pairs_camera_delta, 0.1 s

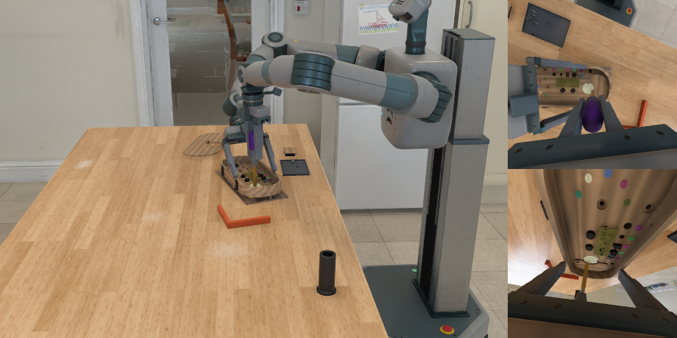R 3 6 2011, 27 89 -36, 93 -14 34, 128. L 3 -49 1945, 3 93 37, 53 30 -79, 34. Base. Camera 1562, -1 -93 -36

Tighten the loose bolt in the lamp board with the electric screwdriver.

R: position x=+0 y=+0 z=+0 | L: position x=+0 y=+4 z=+1 rotation rx=+0.2 ry=+0.0 rz=+0.1 grip=-10 | base forward=+0 left=+0 turn_left=+0.0
